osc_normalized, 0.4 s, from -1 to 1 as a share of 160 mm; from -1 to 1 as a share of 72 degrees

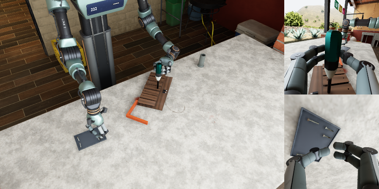R 601 -339 47, 18 -12 -98, 89 44 11, 6, tips 0 -12 129, 12 11 131, -12 11 131. L 461 142 163, 50 -87 8, -87 -50 1, 27, tips 0 24 145, 12 -20 146, -12 -21 145. Base. Camera 1252 -496 964, -59 39 -70, 55 84 0

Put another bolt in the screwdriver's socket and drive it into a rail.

[0.000, 0.000, 0.000, 0.000, 0.000, 0.000, 0.91, 0.000, 0.000, 0.000, 0.000, 0.000, 0.000, 0.000, 0.000, 0.000, -0.001, 0.001, 0.004, 0.000, 0.000, 0.000, 0.81, 0.000, 0.007, 0.006, 0.000, 0.005, -0.007, 0.000, 0.003, 0.000, 0.000, 0.000, 0.000]
